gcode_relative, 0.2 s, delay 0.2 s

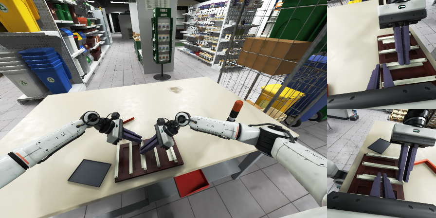R 471 -7 38, 2 75 -66, 100 -2 1, 7. L 549 3 32, -2 -68 -73, -100 2 0, 11. Base. Head -16 38. Camera 152 -24 534, 76 -22 -61, -27 -96 0

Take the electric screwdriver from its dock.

T1 G91 G1 X0.2 Y-10.1 Z26.2 A-0.1 B0.1 C-0.7 S47.2
T2 G91 G1 X0.3 Y11.6 Z19.5
